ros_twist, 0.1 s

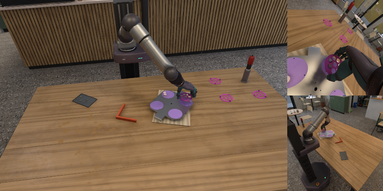R 491 339 75, -4 1 -100, -22 97 1, 80, tips 15 0 124, 21 94 126, 4 96 125, -12 91 122, -28 90 109. Base. Camera 1452 13 877, -78 5 -62, 10 99 -4

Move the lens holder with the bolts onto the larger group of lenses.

twist: {linear: {x: 0.002, y: 0.010, z: -0.009}, angular: {x: -0.04, y: 0.03, z: 0.15}}
gripper: {position: 0.066}
thumb: {thumb_x: 0.000, thumb_y: 0.000, thumb_z: 0.000}
index: {index_x: 0.000, index_y: 0.000, index_z: 0.000}
middle: {middle_x: 0.000, middle_y: 0.000, middle_z: 0.000}
ring: {ring_x: 0.000, ring_y: 0.000, ring_z: 0.000}
little: {little_x: 0.000, little_y: 0.000, little_z: 0.000}
cmd_vel: {linear: {x: 0.000, y: 0.000}, angular: {z: 0.00}}
